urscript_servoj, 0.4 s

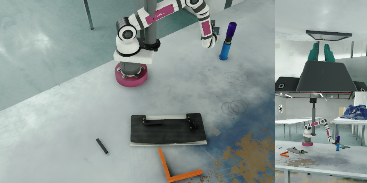R joints -114 64 97 96 66 2, -378 407 37, -90 16 -42, -18 -98 1, 16. Camera 812 264 857, -63 -18 -76, -21 98 -6
servoj([-1.9837, 1.1235, 1.6857, 1.6713, 1.1514, 0.0287])
rq_move(203)

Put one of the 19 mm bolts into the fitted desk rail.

servoj([-1.9845, 1.1488, 1.6786, 1.6921, 1.1647, -0.0042])
